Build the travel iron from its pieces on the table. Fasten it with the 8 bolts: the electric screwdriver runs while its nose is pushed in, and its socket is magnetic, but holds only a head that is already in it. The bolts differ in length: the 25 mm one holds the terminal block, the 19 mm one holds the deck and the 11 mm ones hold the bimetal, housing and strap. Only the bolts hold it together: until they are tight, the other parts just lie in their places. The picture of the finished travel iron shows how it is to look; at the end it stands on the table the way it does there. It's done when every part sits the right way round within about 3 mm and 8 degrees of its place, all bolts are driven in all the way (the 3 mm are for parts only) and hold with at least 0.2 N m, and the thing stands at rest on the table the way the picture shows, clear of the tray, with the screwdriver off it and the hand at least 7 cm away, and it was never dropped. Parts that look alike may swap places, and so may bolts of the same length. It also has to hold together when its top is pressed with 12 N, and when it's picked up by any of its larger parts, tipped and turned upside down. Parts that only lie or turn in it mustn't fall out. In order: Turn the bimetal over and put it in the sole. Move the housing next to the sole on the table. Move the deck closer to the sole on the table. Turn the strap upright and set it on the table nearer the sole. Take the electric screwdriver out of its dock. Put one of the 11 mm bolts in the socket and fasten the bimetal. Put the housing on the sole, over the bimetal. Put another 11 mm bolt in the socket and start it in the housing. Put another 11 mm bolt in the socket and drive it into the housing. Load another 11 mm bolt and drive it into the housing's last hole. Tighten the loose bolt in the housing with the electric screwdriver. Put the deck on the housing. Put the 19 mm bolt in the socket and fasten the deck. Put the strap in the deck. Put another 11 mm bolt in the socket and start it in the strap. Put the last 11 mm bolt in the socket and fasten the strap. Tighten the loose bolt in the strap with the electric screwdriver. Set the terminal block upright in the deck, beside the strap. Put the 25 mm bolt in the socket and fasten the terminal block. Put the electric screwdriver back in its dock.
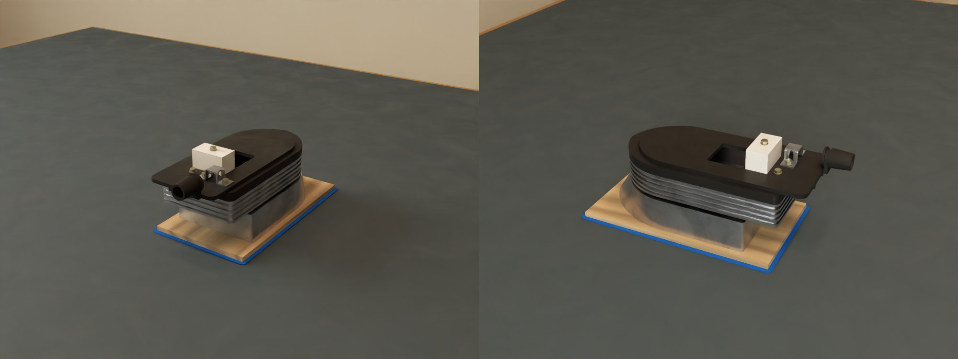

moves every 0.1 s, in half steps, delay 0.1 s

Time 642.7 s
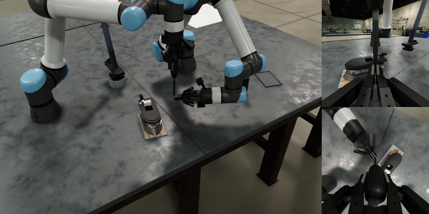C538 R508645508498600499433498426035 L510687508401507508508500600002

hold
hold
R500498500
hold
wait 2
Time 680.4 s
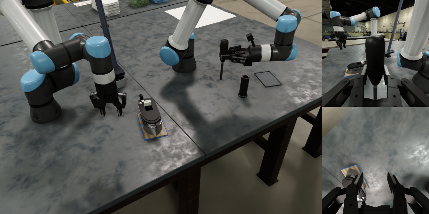C538 R443668456499600500400499509056 L567648535400504507507500600035

R446534449 L590480528
R455528455 L587480532
R463520463 L583484531
R473512474 L576492527
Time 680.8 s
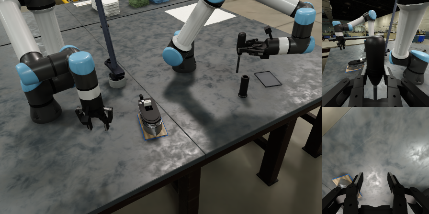C538 R432675445500600501400500509056 L586644542400504507507500600035

R485506486 L557510521
L534530512
L517544506
L506552501
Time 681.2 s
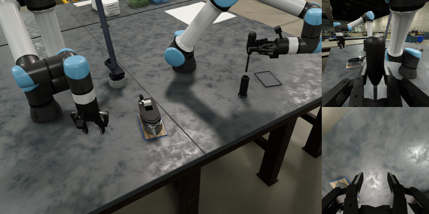C538 R429676443499600501400499509056 L597648546400503508508500600035

L502554500
L502556502
L502560500
L500566498
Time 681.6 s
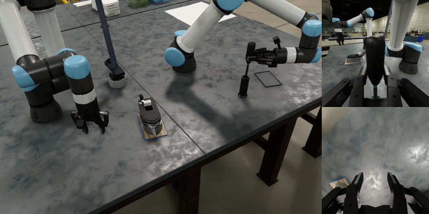C538 R429676443499600500400499509056 L598660546400503508508500600035

L498568498
L498562500
L498550500
L498534500
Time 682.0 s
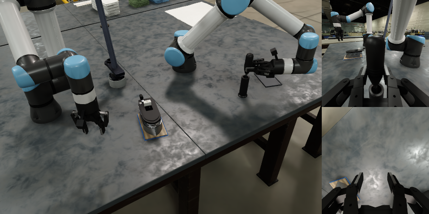C538 R429676443499600500400499509056 L598675546400503508508500600035

L500516498
hold
hold
hold
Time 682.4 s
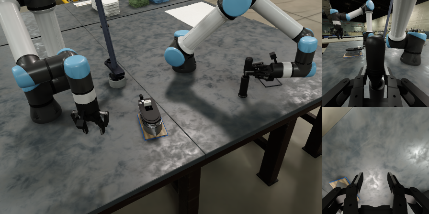C538 R429676443499600500400499509056 L598678546400503508508500600035

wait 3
L500502502
L500506502
L500508500
L500510500
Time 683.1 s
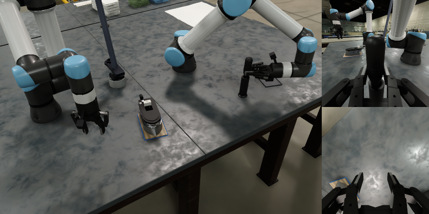C538 R429676443499600500400499509056 L598679546400503508508500600035

L500510500
L500512500
L500512500
L500512498
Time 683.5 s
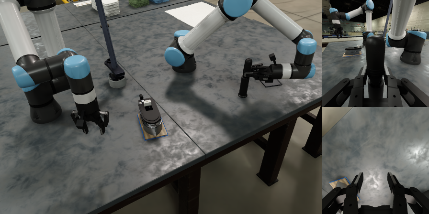C538 R429676443499600500400499509056 L597681546400503508508500600035

L502510498
L500500500500500500500
L500498498
hold
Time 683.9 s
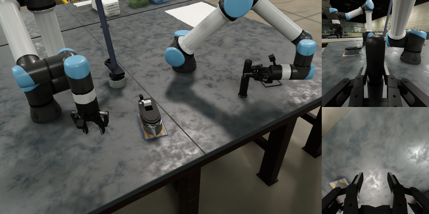C538 R429676443499600500400499509056 L597681547400503508508500600035

hold
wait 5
L502500498498500500525
hold
hold
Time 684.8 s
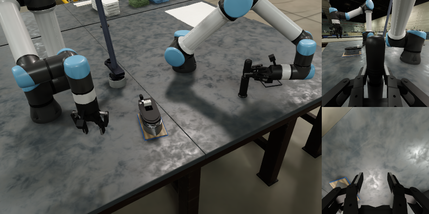C538 R429676443499600500400499509056 L597681546400503508508500600037

hold
hold
hold
L511500498
L530500496
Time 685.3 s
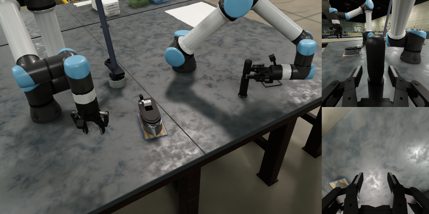C538 R429676443499600500400499509056 L598681546400503508508501600060

L548500494
L560498497
L558498497
L550498497
